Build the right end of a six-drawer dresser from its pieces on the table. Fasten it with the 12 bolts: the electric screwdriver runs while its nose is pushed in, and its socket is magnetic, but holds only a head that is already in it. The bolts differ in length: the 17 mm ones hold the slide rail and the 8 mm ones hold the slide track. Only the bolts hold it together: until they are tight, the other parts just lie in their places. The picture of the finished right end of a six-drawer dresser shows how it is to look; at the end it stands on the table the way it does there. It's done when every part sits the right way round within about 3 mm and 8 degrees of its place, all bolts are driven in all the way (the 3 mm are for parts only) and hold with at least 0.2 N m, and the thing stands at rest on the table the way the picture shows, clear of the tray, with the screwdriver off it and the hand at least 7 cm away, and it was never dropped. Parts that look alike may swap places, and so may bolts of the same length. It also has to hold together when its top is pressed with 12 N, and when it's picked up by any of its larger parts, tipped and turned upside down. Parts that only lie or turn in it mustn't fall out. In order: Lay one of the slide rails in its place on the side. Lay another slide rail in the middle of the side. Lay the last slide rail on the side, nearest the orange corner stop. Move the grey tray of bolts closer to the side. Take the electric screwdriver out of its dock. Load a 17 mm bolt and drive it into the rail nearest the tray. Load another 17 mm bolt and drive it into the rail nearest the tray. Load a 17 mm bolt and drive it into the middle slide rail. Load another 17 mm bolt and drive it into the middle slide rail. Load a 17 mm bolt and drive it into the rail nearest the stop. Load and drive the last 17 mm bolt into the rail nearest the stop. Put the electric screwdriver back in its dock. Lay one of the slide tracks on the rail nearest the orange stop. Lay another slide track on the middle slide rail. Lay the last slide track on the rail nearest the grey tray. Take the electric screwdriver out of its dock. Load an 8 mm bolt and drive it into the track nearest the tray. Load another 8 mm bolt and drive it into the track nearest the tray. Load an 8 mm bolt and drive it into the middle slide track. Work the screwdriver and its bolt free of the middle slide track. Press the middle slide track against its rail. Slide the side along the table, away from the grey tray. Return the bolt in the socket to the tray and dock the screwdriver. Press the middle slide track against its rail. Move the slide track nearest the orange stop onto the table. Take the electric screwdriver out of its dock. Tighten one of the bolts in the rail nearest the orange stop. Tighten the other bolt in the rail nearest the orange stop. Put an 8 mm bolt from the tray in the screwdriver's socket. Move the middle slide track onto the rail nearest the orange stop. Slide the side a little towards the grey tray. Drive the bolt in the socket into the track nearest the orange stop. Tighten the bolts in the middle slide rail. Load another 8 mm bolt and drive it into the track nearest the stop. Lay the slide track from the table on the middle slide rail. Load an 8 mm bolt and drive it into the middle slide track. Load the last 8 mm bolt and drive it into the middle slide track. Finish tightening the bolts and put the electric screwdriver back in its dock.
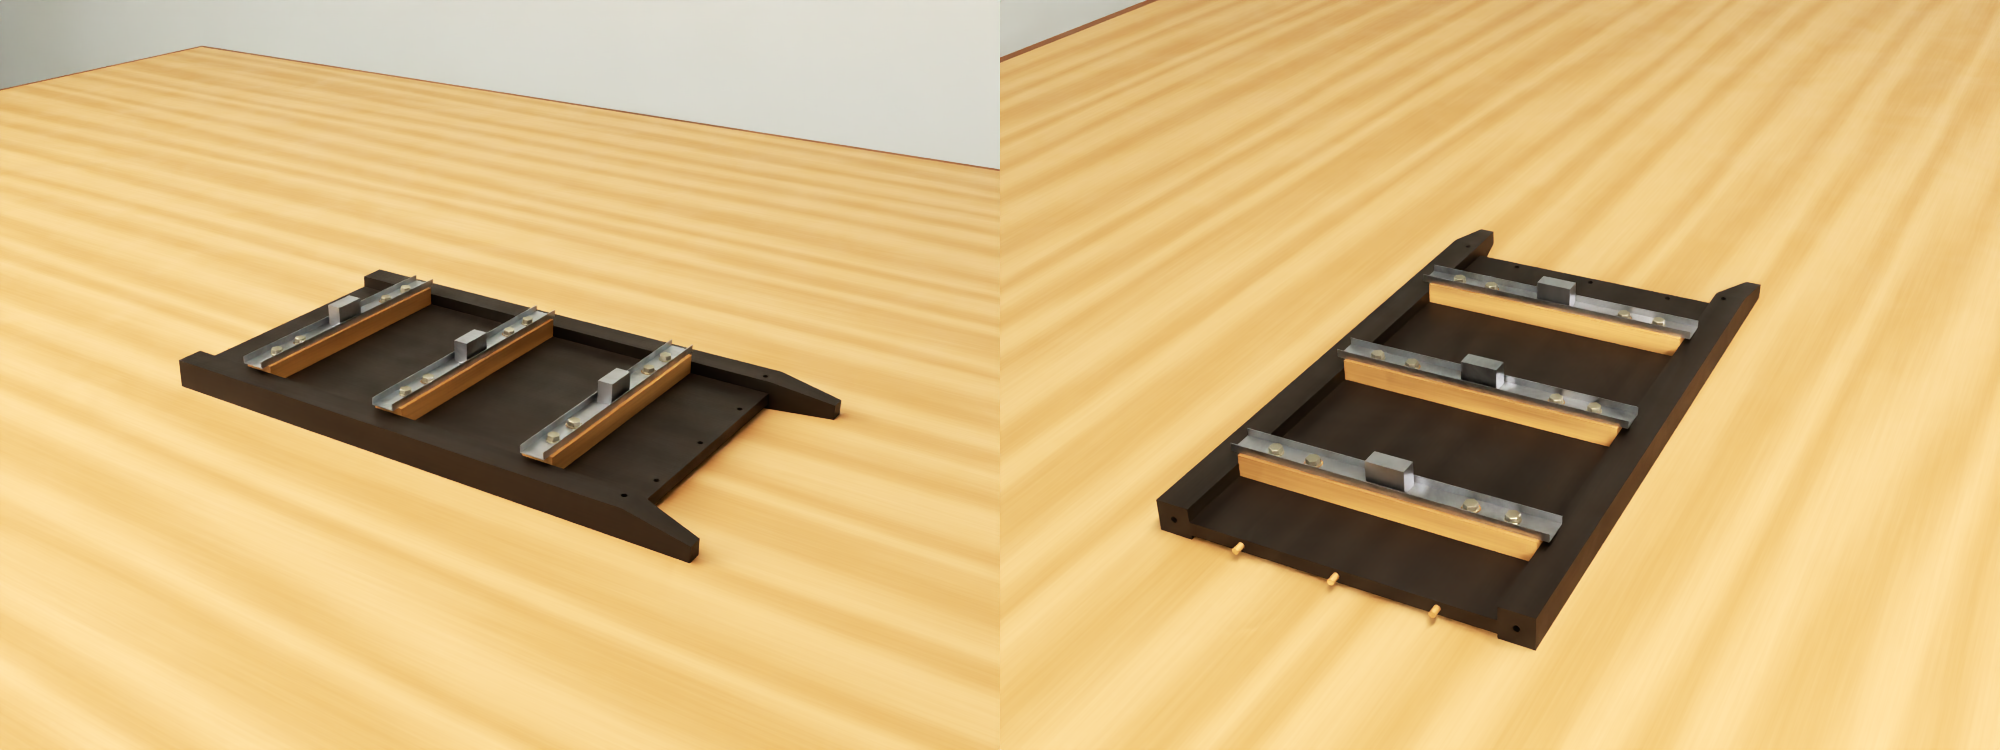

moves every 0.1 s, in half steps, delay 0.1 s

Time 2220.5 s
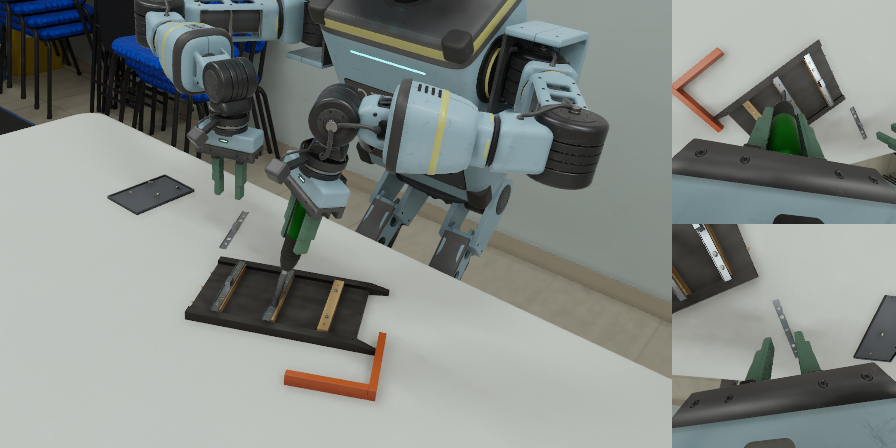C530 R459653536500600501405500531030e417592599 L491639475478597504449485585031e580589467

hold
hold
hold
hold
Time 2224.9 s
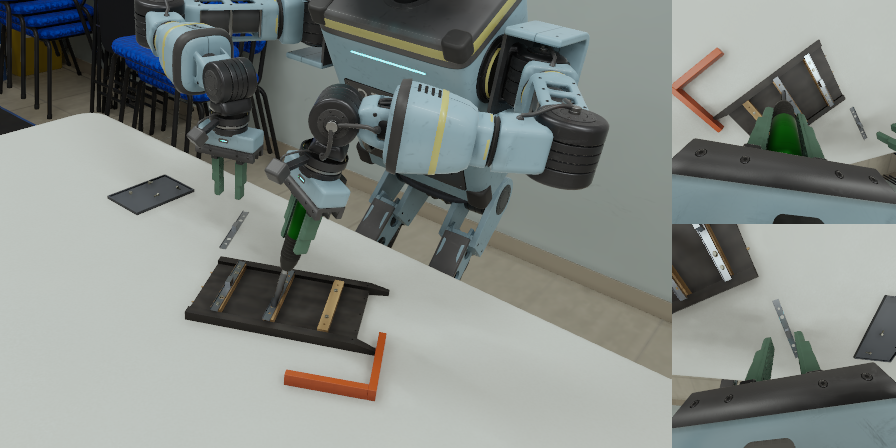C530 R459653536500600501405500531030e417592599 L491640475478597504449485585031e580589467

hold
hold
hold
hold
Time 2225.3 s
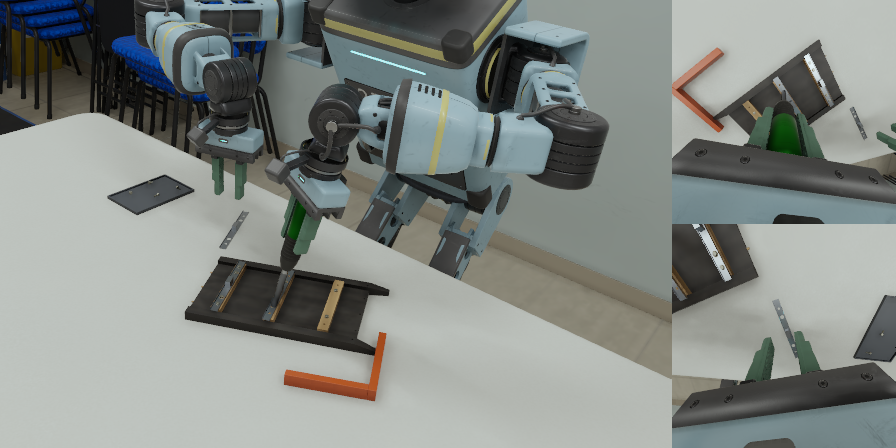C530 R459653536500600501405500531030e417592599 L491640475478597504449485585031e580589467

hold
hold
L500516500
L502516499502502503500
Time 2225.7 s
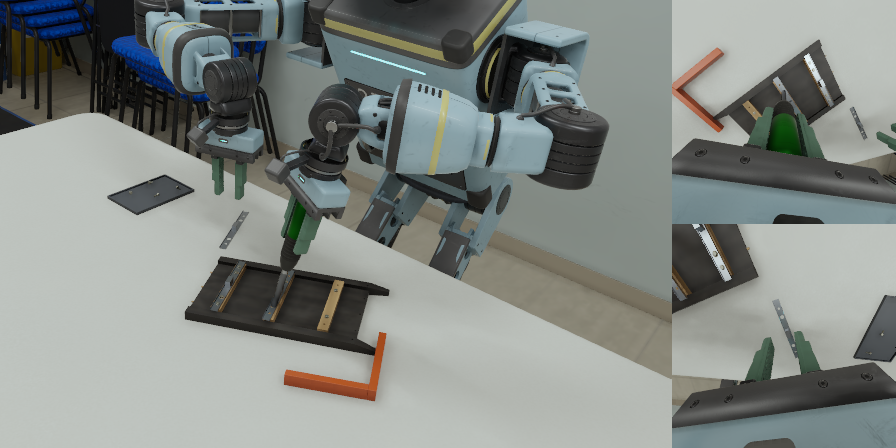C530 R459653536500600501405500531030e417592599 L491640475478597504449485585031e580589467

L506516498503502508500
L507518499502500509500
L504518502503500508500
L501516502502500503500
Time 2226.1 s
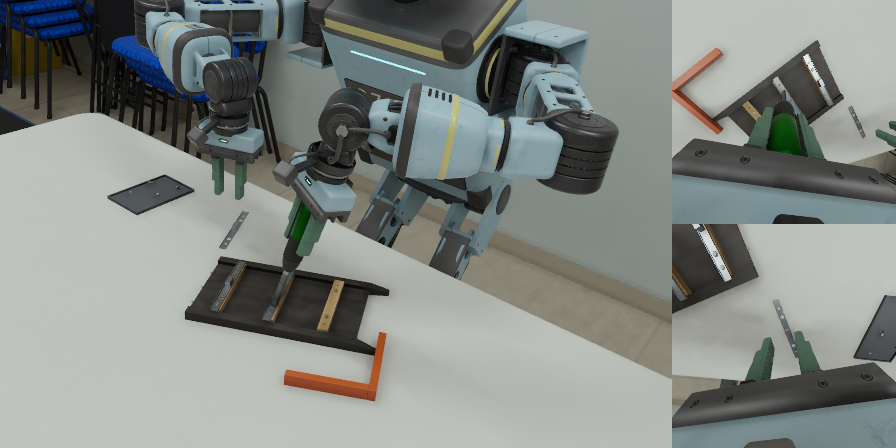C530 R459653536500600501405500531030e417592599 L492640475473596505451482585031e584590467

hold
hold
hold
hold
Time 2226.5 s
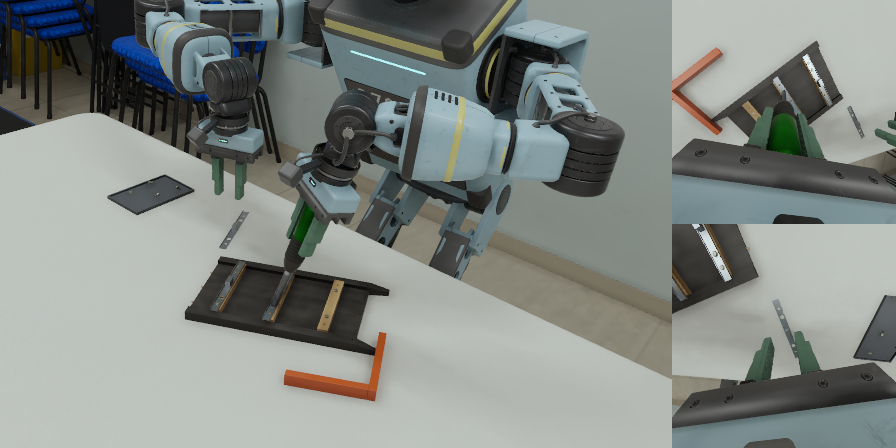C530 R459653536500600501405500531030e417592599 L493640475471596505451481585031e585591467

hold
hold
hold
hold
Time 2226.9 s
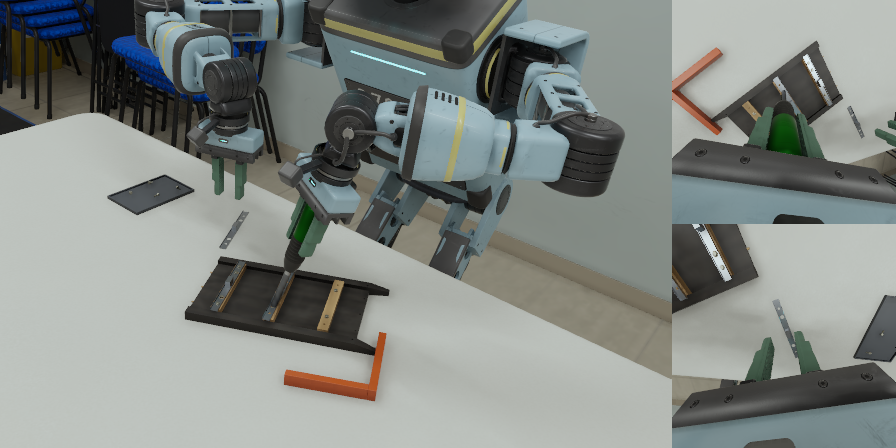C530 R459653536500600501405500531030e417592599 L493640475471596505451481585031e585591467

hold
hold
hold
hold
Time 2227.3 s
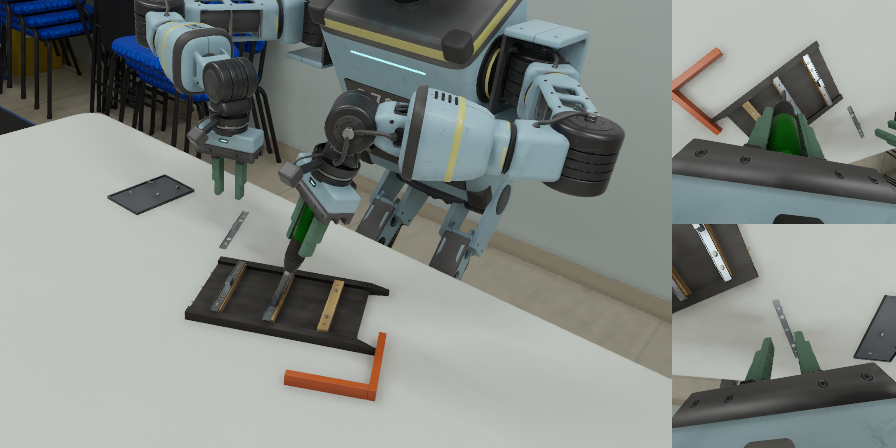C530 R459653536500600501405500531030e417592599 L493640475471596505451481585031e585591467

hold
hold
hold
hold
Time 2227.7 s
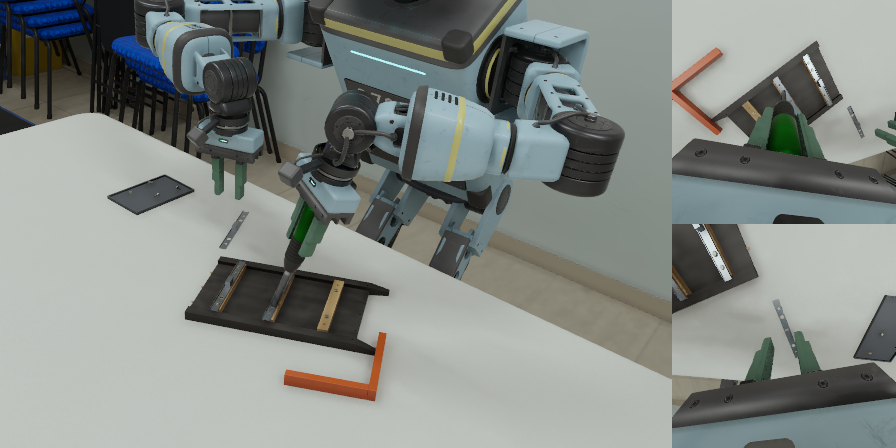C530 R459653536500600501405500531030e417592599 L493640475471596505451481585031e585591467

hold
hold
hold
hold
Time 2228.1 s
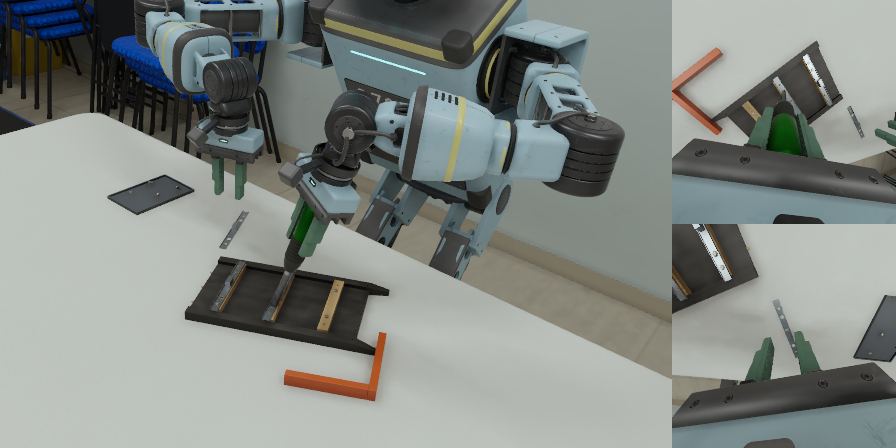C530 R459653536500600501405500531030e417592599 L493640475471596505451481585031e585591467

hold
hold
hold
hold
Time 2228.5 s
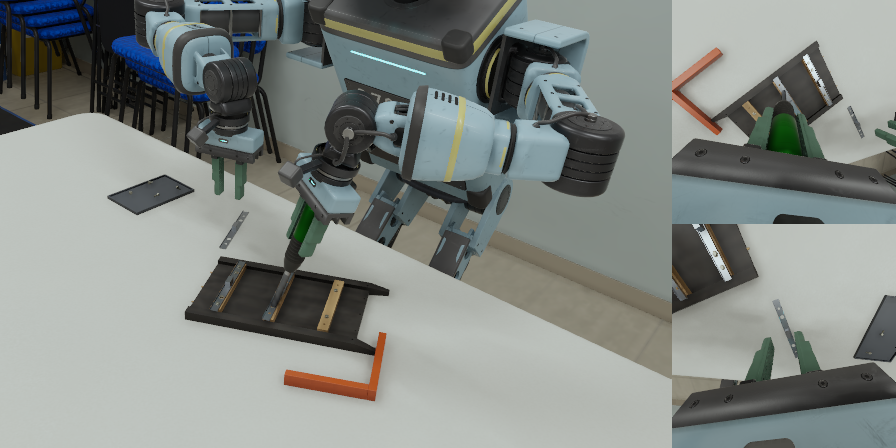C530 R459653536500600501405500531030e417592599 L493640475471596505451481585031e585591467

L501516502502500503500
L506518501503500508500
L507518499503500510500
L506516501503502508500
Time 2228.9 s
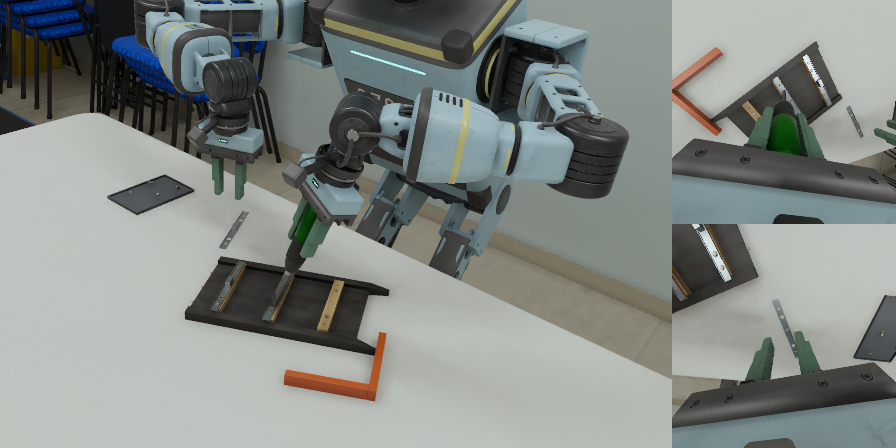C530 R459653536500600501405500531030e417592599 L493640475469595506451479585031e587592466

hold
L498514501
L497514502502500499500
hold
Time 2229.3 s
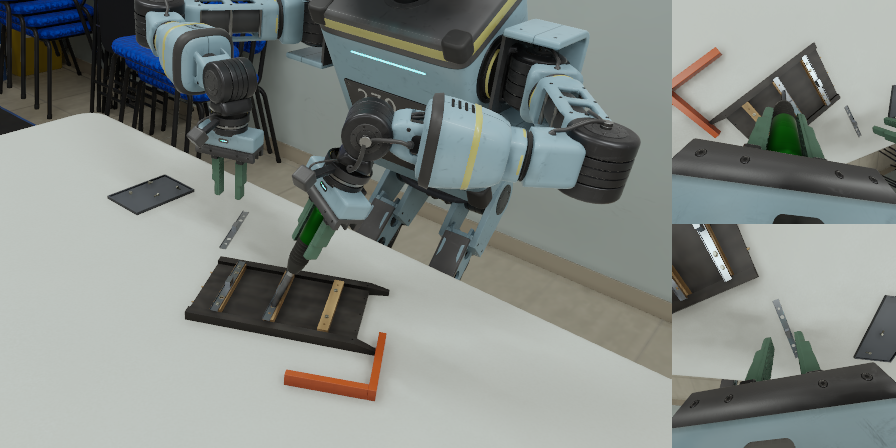C530 R459653536500600501405500531030e417592599 L495640474465593507452476585031e591593466

L497514502
hold
hold
hold
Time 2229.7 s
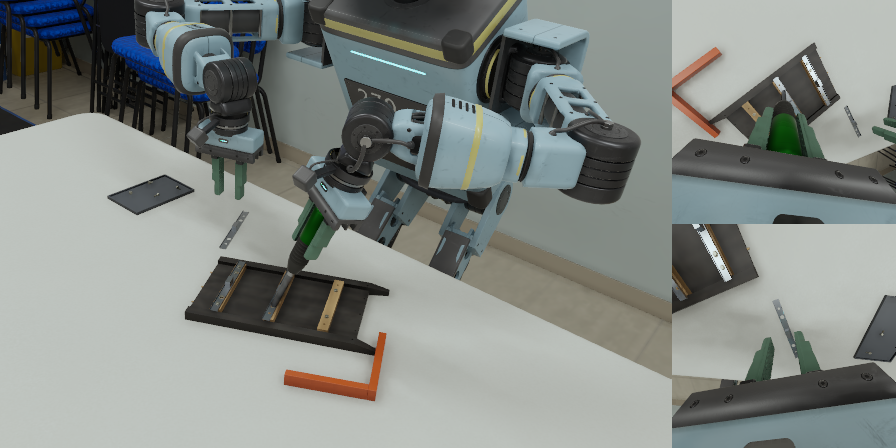C530 R459653536500600501405500531030e417592599 L495641474465593507452476584031e591593466

hold
hold
hold
hold
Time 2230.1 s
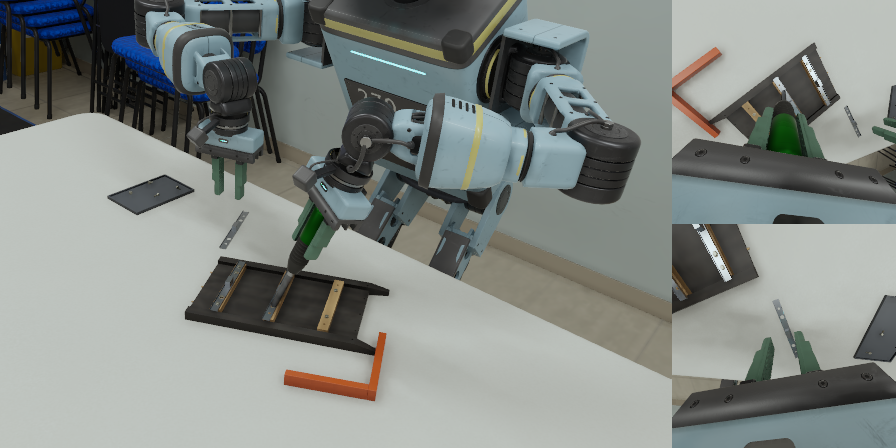C530 R459653536500600501405500531030e417592599 L495641474465593507452476584031e591593466

hold
hold
hold
hold
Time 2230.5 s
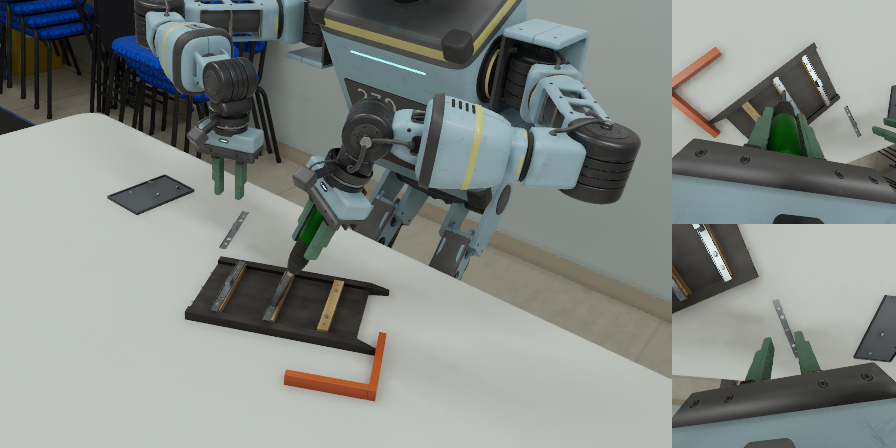C530 R459653536500600501405500531030e417592599 L495641474465593507452476584031e591593466

hold
hold
hold
hold
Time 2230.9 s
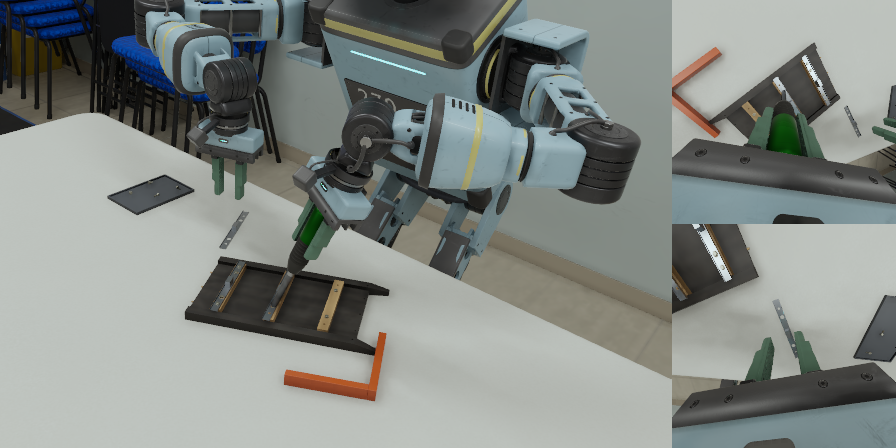C530 R459653536500600501405500531030e417592599 L495641474465593507452476584031e591593466

hold
hold
L501516502501502502500
L506516501502502506500
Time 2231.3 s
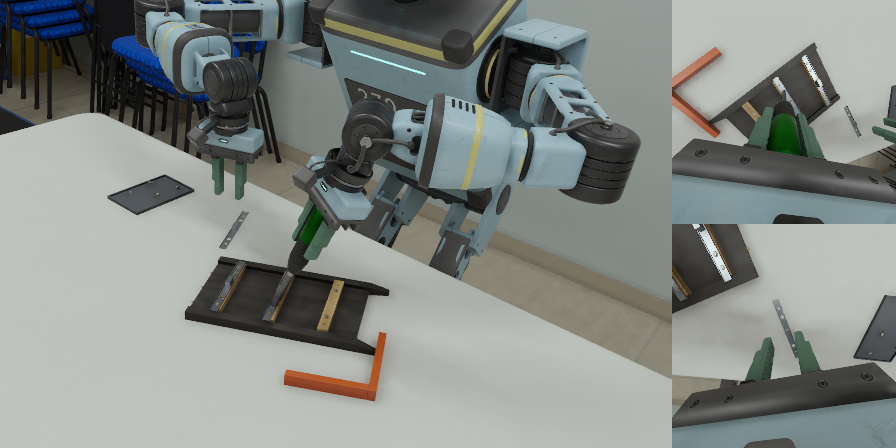C530 R459653536500600501405500531030e417592599 L495641474465593507452476584031e591593466

L506518501503500508500
L504518499503500508500
hold
hold
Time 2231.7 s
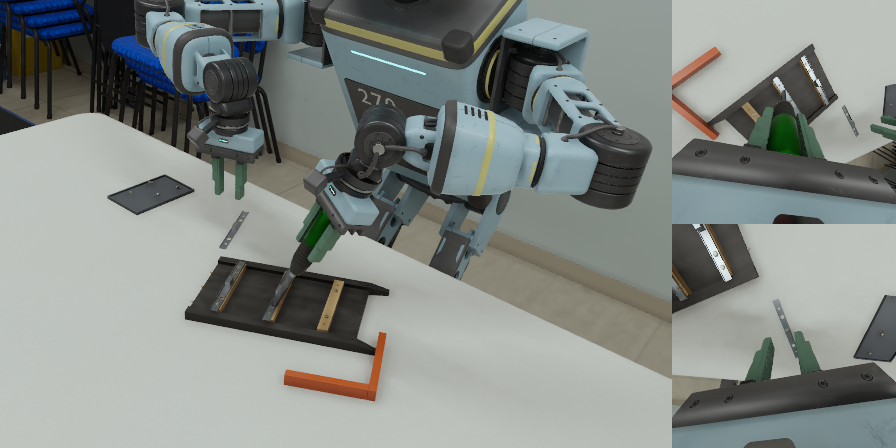C530 R459653536500600501405500531030e417592599 L496641474459591508454472584031e596595466

hold
hold
hold
hold
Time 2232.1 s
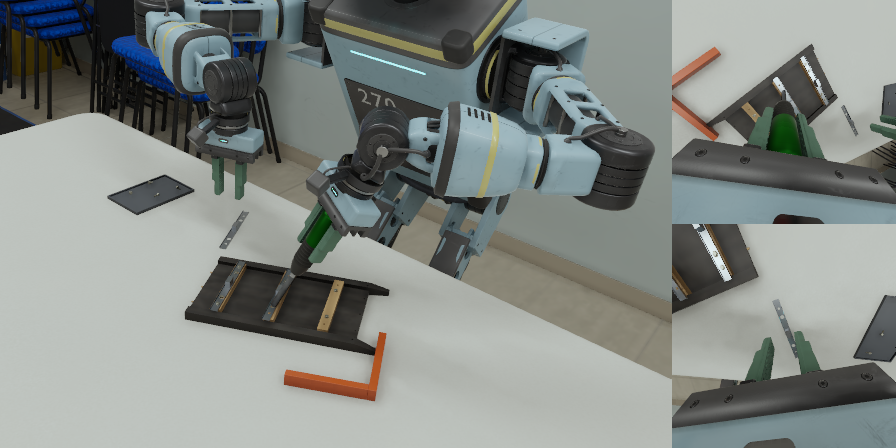C530 R459653536500600501405500531030e417592599 L497641474458591508454471584031e596595466

hold
hold
hold
hold
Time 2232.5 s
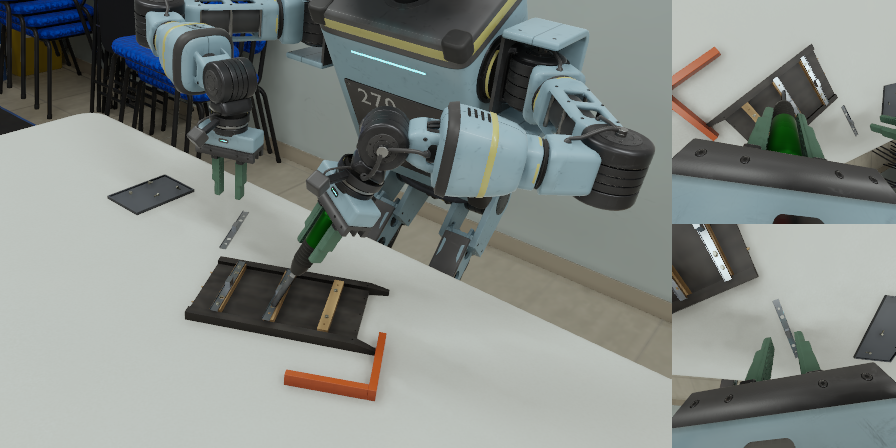C530 R459653536500600501405500531030e417592599 L497641474458591508454471584031e596595466

hold
hold
hold
hold
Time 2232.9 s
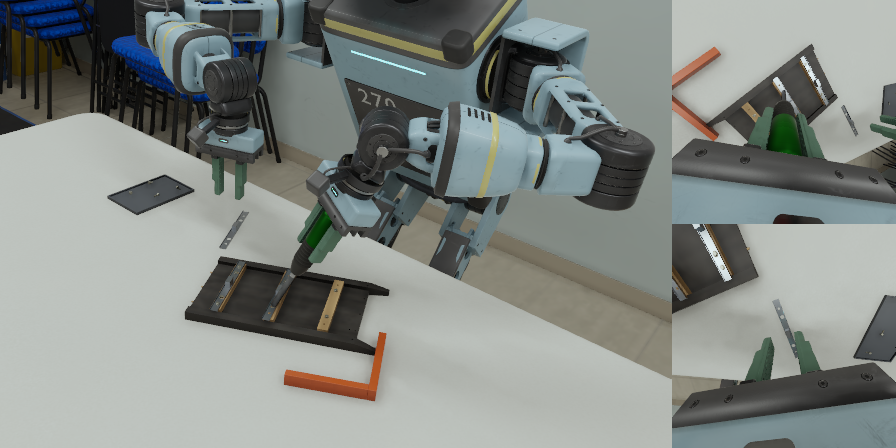C530 R459653536500600501405500531030e417592599 L497641474458591508454471584031e596595466

hold
hold
hold
hold
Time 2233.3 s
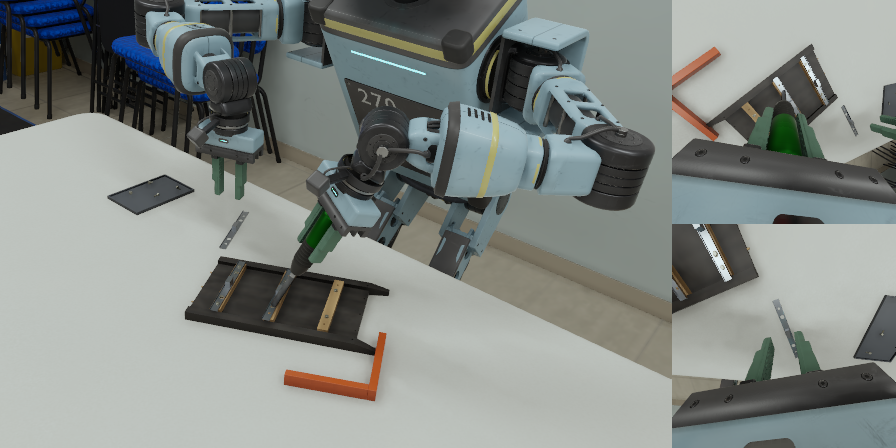C530 R459653536500600501405500531030e417592599 L497641474458591508454471584031e596595466

hold
hold
hold
hold
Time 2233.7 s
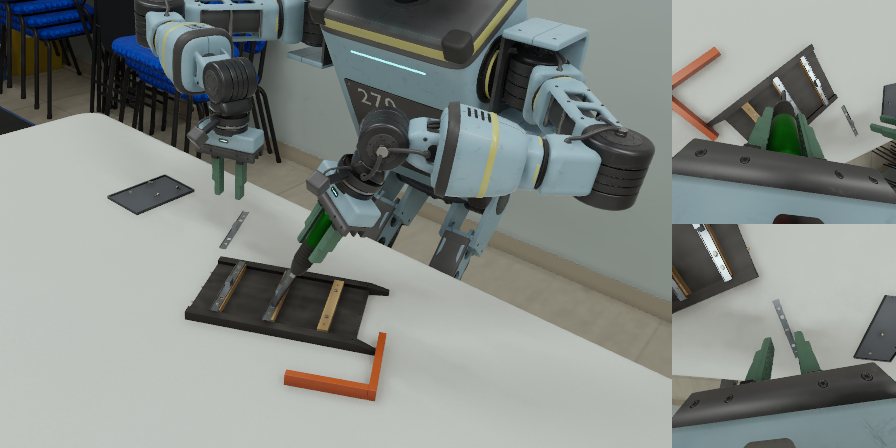C530 R459653536500600501405500531030e417592599 L497641474458591508454471584031e596595466

L497514502500500500500
L501516502501500504500
L503518500503500508500
L504518499503500508500
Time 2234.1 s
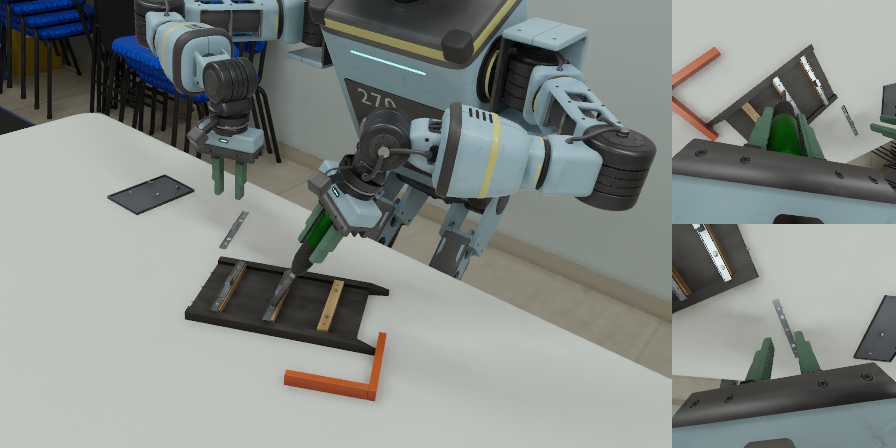C530 R459653536500600501405500531030e417592599 L497641474457590508454471584031e597595466

L503518500502500506500
hold
hold
hold
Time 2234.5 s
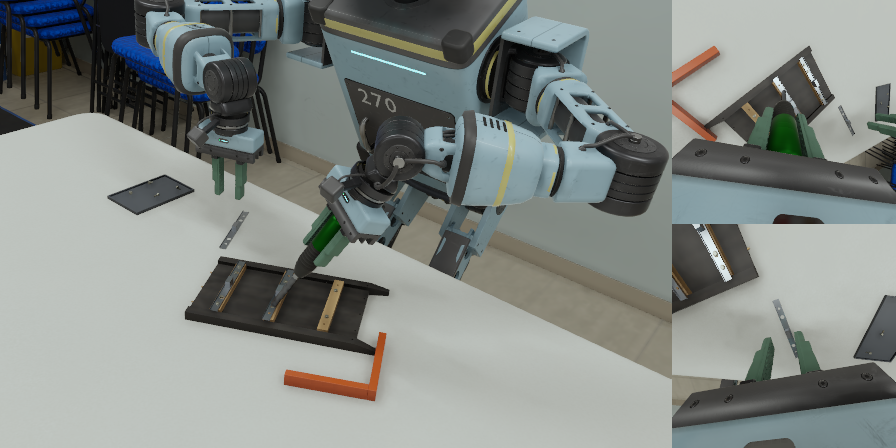C530 R459653536500600501405500531030e417592599 L499642474452587509456467583031e602597467

hold
hold
hold
hold
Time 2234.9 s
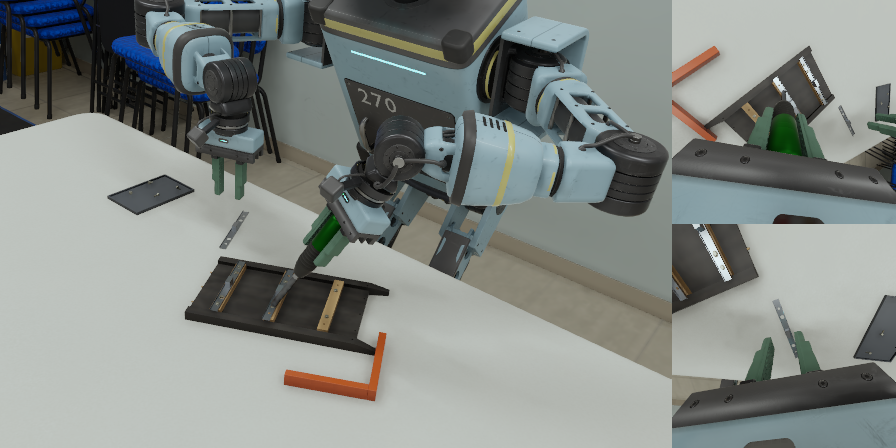C530 R459653536500600501405500531030e417592599 L498642474452587509456467583031e602597467

hold
hold
hold
hold
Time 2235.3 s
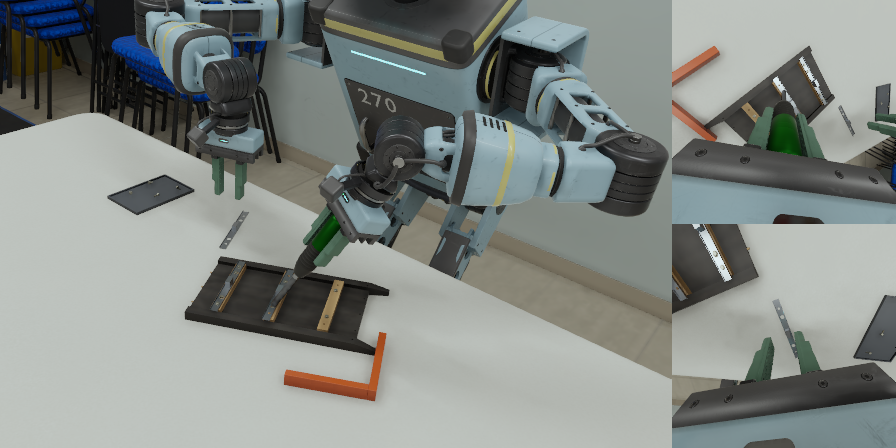C530 R459653536500600501405500531030e417592599 L498642474452587509456467584031e602597467

hold
hold
hold
hold
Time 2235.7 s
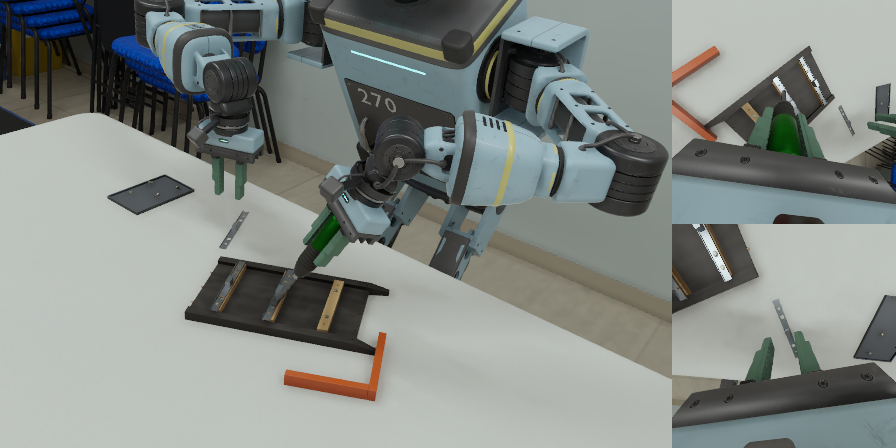C530 R459653536500600501405500531030e417592599 L498642474452587509456467583031e602597467

hold
hold
hold
hold
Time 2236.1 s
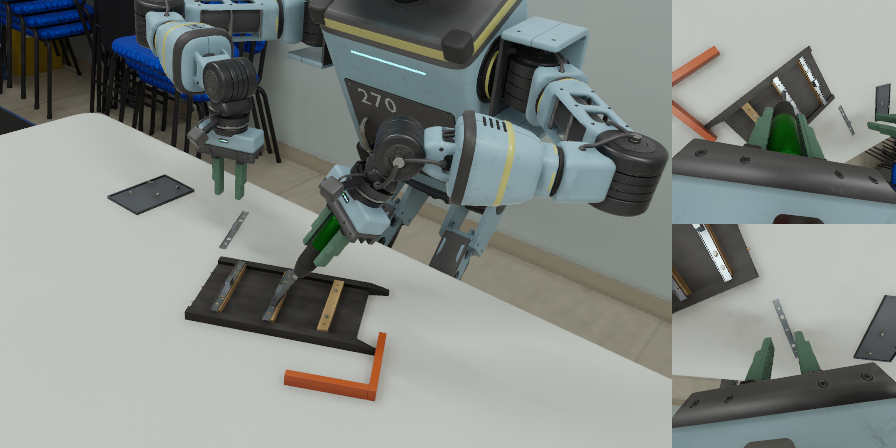C530 R459653536500600501405500531030e417592599 L498642474452587509456467584031e602597467

hold
hold
hold
hold
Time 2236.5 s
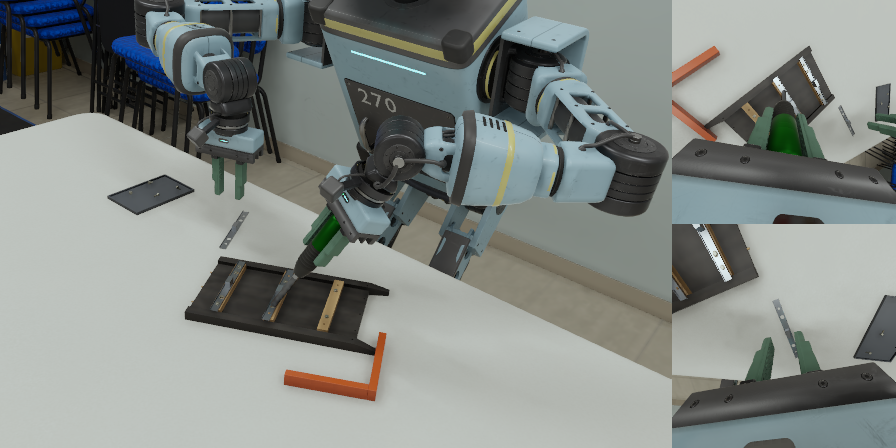C530 R459653536500600501405500531030e417592599 L498642474452587509456467583031e602597467

hold
hold
hold
hold
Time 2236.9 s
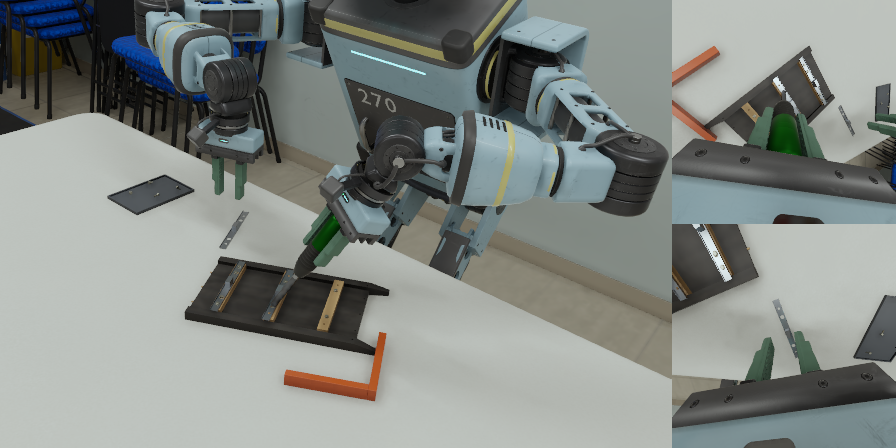C530 R459653536500600501405500531030e417592599 L498642474452587509456467584031e602597467

hold
hold
hold
hold
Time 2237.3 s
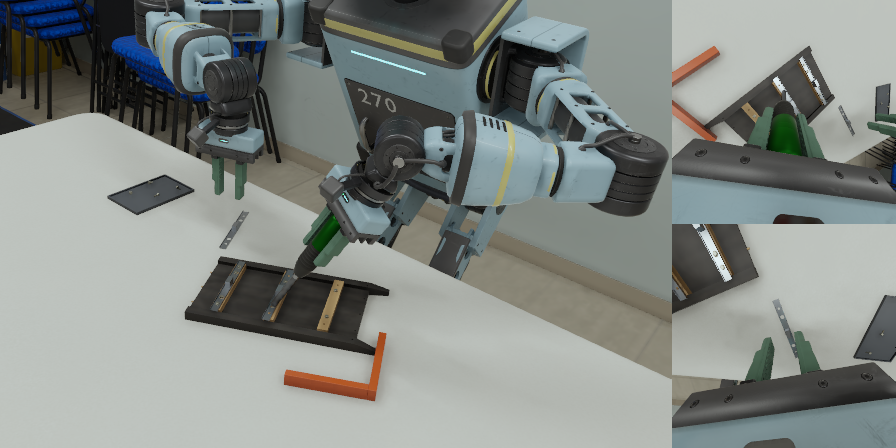C530 R459653536500600501405500531030e417592599 L498642474452587509456467584031e602597467

hold
hold
hold
hold
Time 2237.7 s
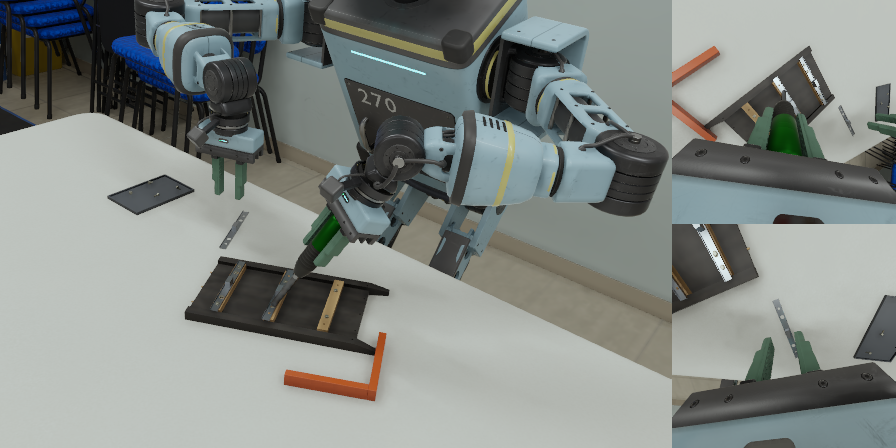C530 R459653536500600501405500531030e417592599 L498642474452587509456467584031e602597467

hold
hold
hold
hold
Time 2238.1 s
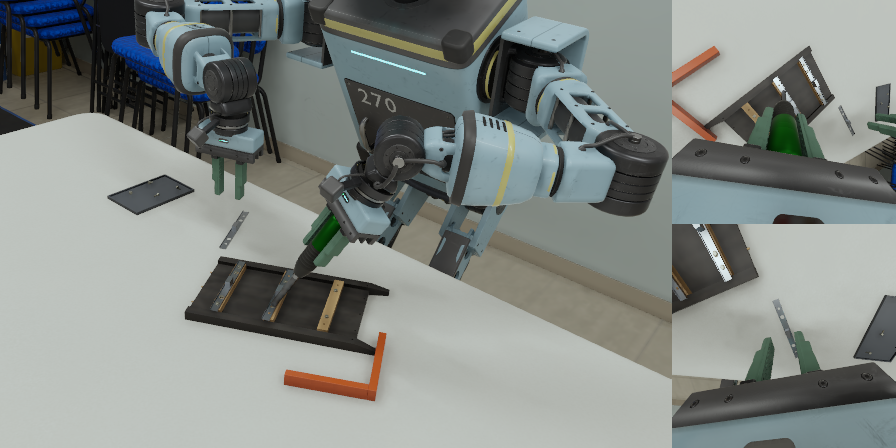C530 R459653536500600501405500531030e417592599 L498642474452587509456467584031e602597467

hold
hold
hold
hold
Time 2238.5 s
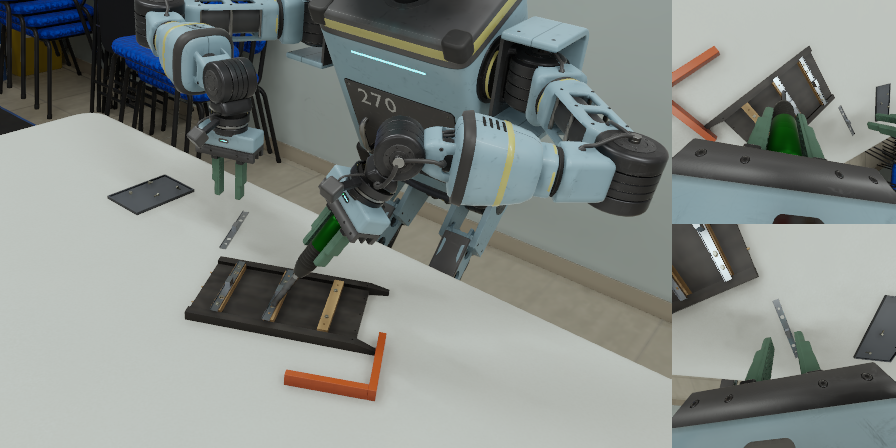C530 R459653536500600501405500531030e417592599 L498642474452587509456467583031e602597467

hold
hold
hold
hold
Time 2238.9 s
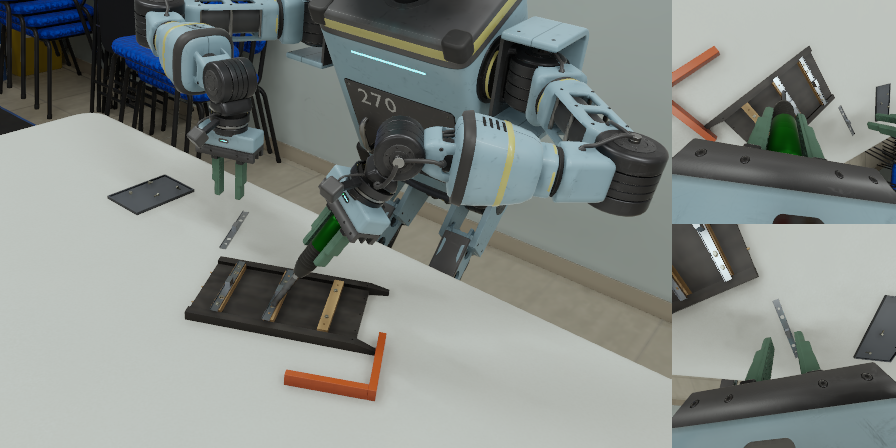C530 R459653536500600501405500531030e417592599 L498642474452587509456467584031e602597467

hold
hold
hold
hold
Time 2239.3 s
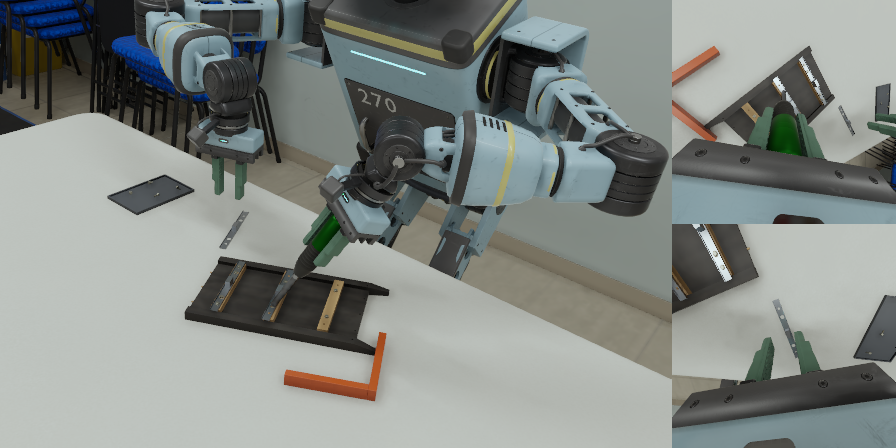C530 R459653536500600501405500531030e417592599 L498642474452587509456467583031e602597467

hold
hold
hold
hold
